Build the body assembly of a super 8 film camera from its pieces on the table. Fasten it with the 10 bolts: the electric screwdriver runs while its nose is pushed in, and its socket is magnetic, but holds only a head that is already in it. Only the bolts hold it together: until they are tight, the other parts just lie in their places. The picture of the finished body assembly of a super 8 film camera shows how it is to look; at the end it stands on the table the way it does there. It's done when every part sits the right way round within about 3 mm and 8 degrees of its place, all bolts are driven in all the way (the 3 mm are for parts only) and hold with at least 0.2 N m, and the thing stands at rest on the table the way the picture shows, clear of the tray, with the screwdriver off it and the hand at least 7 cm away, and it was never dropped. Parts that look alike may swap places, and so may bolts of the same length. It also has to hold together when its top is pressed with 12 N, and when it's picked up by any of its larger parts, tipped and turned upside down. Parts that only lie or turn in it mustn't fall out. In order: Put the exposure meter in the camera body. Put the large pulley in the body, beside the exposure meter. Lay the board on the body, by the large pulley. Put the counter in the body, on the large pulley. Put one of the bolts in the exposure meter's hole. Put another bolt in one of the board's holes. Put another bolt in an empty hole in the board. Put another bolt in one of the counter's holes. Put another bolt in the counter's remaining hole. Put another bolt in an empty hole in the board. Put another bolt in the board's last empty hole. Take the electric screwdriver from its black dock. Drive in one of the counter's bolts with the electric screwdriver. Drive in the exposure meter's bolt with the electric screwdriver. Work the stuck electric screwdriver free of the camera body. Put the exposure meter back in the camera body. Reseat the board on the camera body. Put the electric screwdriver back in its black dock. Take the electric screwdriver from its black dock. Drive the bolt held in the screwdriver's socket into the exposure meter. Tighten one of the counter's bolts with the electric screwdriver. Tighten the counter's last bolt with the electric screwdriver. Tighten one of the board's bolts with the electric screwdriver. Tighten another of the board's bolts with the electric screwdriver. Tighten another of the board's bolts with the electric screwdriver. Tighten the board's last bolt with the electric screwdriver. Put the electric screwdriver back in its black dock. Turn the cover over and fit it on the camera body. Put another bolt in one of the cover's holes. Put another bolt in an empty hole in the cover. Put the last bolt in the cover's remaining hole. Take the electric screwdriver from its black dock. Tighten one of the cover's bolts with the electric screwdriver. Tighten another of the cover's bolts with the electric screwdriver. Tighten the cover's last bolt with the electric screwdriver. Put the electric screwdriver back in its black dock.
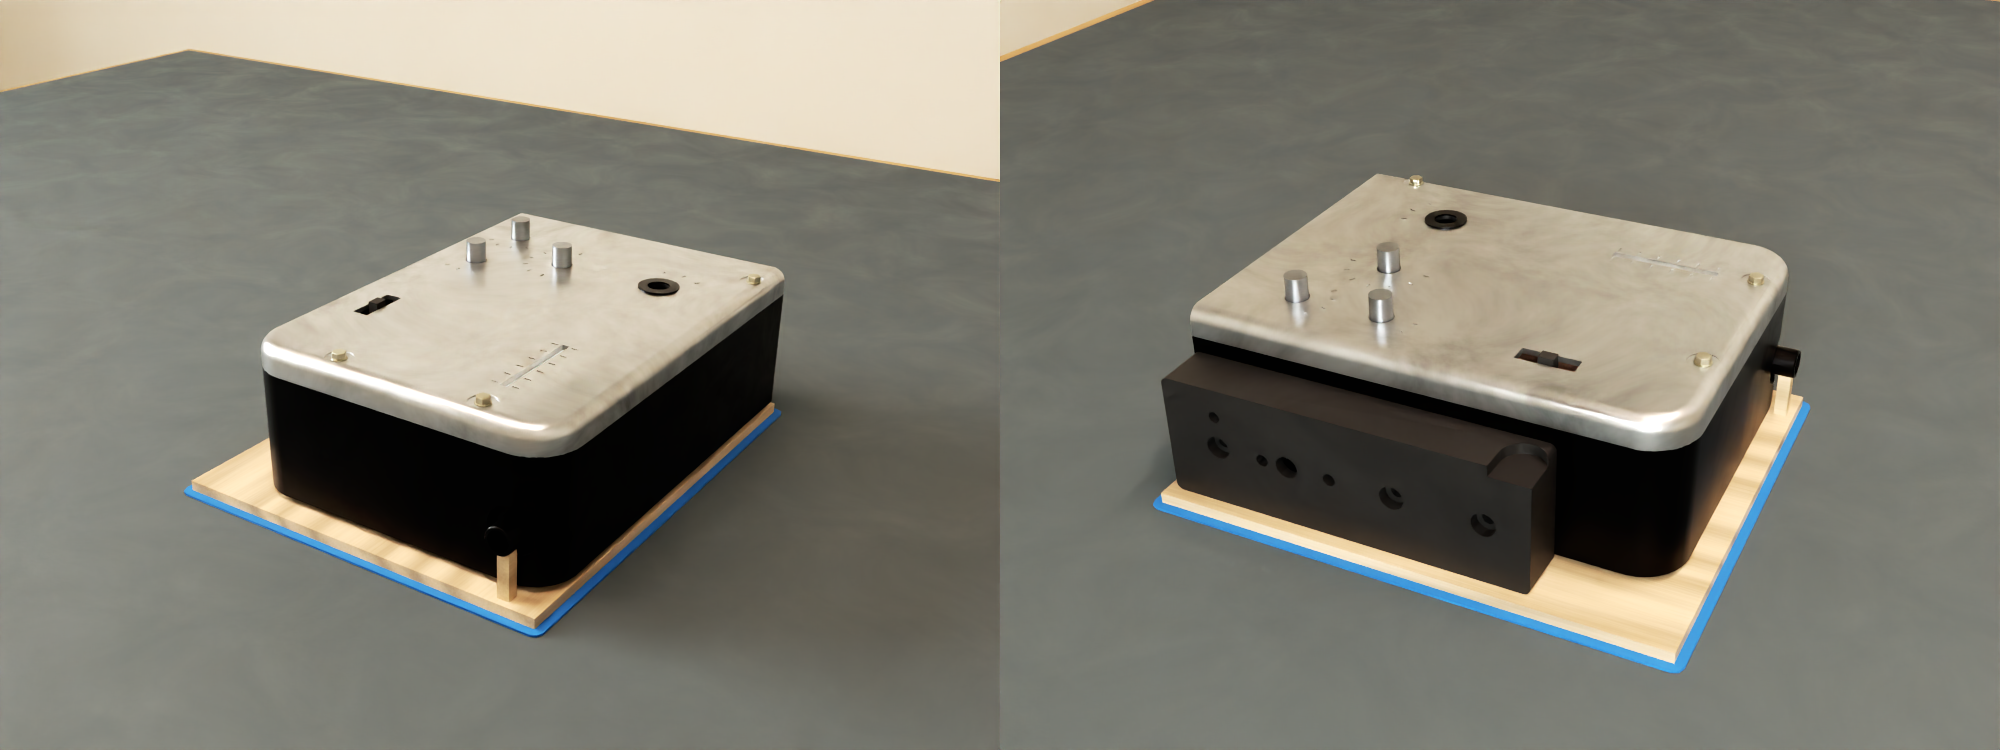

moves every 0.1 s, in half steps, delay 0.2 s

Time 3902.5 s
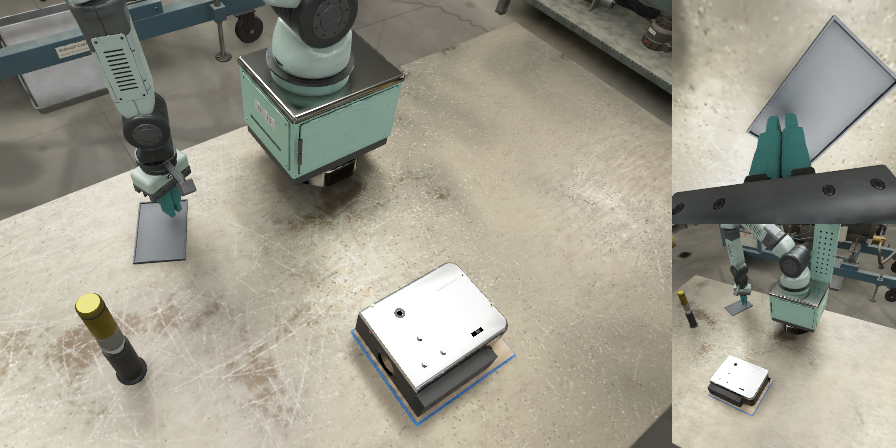C553 R434701404500600500447500415006e435561407

R561476446504424500500
R566478447506424499500
R567478449507424500500
R568478451508426502500
